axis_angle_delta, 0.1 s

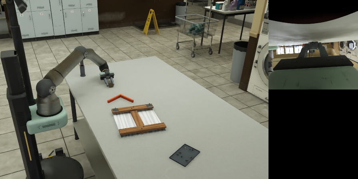R 536 243 18, -1 -90 -44, 100 -1 0, 37. Base. Camera -35 -1540 919, 36 82 -45, 92 -40 0

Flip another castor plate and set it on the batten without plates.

position: 0.0 0.0 0.2; rotation: 0.98 0.20 0.00 0.6; gripper: 2.7
